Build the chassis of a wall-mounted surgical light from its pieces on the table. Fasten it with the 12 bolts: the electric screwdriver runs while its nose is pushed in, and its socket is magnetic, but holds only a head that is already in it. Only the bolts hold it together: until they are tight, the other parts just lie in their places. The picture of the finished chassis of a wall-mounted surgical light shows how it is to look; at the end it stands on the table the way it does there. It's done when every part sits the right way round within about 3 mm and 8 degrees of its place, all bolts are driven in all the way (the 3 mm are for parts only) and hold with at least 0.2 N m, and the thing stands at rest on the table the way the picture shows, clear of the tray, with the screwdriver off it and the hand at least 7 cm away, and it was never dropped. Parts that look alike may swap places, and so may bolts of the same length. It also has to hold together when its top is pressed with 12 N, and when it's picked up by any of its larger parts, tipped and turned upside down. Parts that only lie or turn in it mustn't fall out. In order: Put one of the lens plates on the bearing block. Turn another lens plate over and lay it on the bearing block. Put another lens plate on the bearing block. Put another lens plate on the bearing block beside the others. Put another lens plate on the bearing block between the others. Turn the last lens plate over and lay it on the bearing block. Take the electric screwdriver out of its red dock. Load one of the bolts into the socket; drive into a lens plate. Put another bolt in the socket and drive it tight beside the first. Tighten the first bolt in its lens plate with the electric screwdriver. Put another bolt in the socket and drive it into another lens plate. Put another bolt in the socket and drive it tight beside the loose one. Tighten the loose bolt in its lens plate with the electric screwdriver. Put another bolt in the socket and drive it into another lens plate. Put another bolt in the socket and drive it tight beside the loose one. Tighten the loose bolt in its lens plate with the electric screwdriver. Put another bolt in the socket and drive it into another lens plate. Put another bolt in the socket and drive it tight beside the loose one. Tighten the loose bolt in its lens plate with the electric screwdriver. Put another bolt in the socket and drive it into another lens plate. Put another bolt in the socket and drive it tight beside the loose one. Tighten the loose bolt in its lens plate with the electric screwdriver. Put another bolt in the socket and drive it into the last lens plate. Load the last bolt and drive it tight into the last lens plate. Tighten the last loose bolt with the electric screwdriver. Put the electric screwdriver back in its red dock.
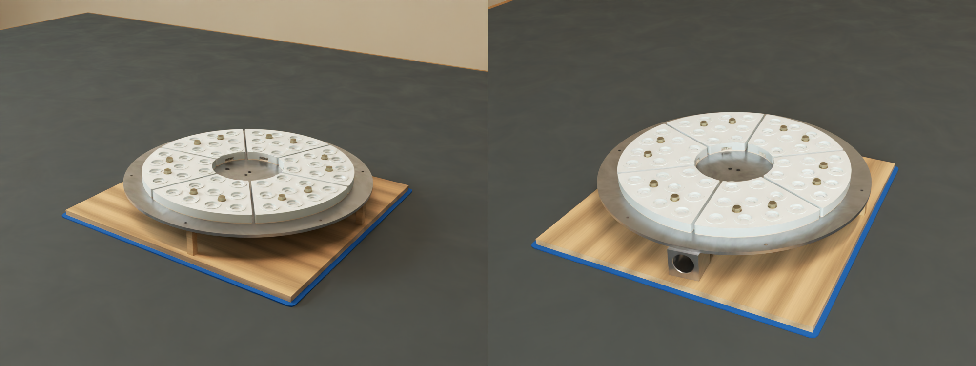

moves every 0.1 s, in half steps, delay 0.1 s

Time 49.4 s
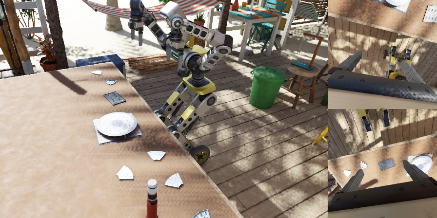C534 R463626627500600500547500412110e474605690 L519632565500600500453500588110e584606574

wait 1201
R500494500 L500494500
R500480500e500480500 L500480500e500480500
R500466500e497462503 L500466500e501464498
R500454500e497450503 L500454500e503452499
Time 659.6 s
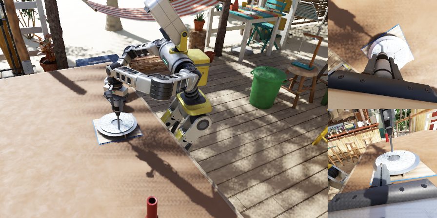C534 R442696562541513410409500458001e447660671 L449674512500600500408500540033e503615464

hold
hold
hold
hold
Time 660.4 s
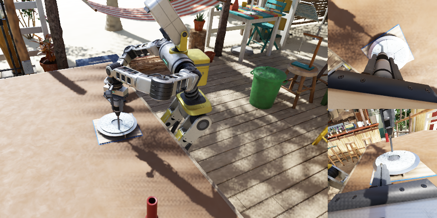C534 R442696562541513410409500458001e447660671 L449674512500600500408500540033e503615464

hold
hold
hold
hold
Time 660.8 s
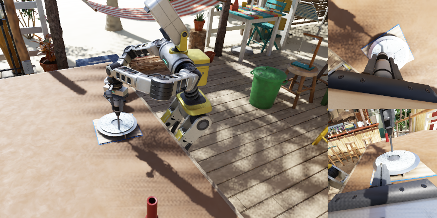C534 R442696562541513410409500458001e447660671 L449674512500600500408500540033e503615464

hold
hold
hold
hold
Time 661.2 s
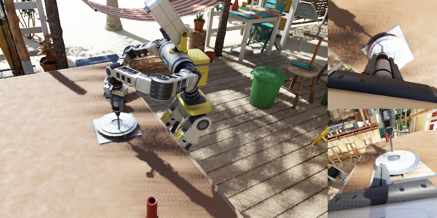C534 R442696562541513410409500458001e447660671 L449674512500600500408500540033e503615464

hold
hold
hold
hold
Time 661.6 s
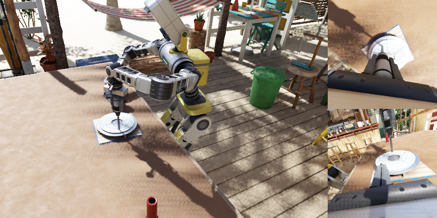C534 R442696562541513410409500458001e447660671 L449674512500600500408500540033e503615464

hold
hold
hold
hold
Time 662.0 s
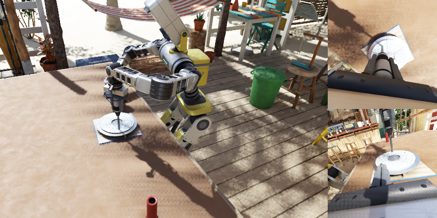C534 R442696562541513410409500458001e447660671 L449674512500600500408500540033e503615464

hold
hold
hold
hold
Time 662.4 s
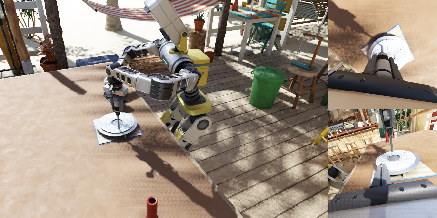C534 R442696562541513410409500458001e447660671 L449674512500600500408500540033e503615464

hold
hold
hold
hold
